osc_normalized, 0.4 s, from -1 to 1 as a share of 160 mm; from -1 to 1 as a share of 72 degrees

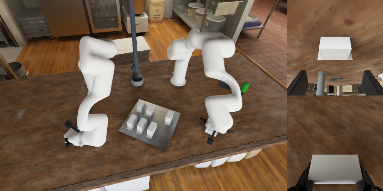R 427 -459 809, -54 -64 -54, -76 65 0, 66. L 575 334 856, -40 38 -84, -69 -72 0, 89. Camera 989 -172 1624, -68 16 -71, 22 98 0

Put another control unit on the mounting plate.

[-0.002, -0.001, -0.066, 0.000, 0.000, 0.000, -0.26, 0.000, 0.000, 0.000, 0.000, 0.000, 0.000, -0.99]
